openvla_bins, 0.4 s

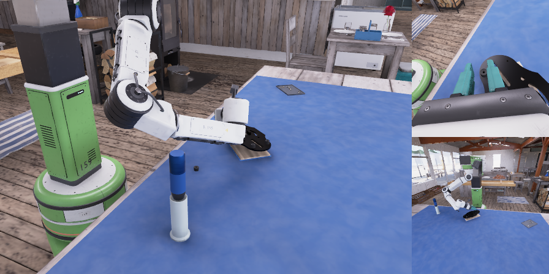R 70 -64 1181, -9 6 99, 100 -3 9, 28. Base. Camera 557, 0 -89 -46

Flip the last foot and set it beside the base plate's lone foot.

113 138 89 65 154 143 103 128 128 128
